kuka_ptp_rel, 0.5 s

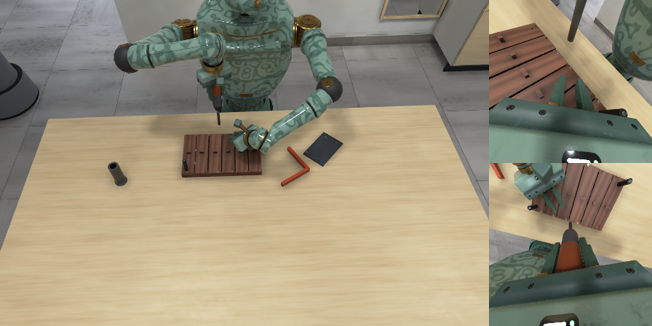R joints 125 34 -79 120 -109 125 16, 401 -113 260, 0 0 -100, 50 -87 0, 34. L joints 103 13 -109 79 -54 78 -115, 438 -55 67, -61 -51 -61, -68 74 6, 20. Torso joints 195. Base. Camera 1361 -21 1190, -58 0 -82, 2 100 -1

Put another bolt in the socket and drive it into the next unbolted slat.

R: PTP_REL {A1 4.42, A2 -8.08, A3 0.70, A4 -8.80, A5 1.56, A6 2.49, A7 -0.93}
R: GRIP(0.0)
L: PTP_REL {A1 10.31, A2 4.25, A3 -9.73, A4 6.06, A5 3.96, A6 -3.36, A7 36.44}
SET_torso({t1 -3.6})
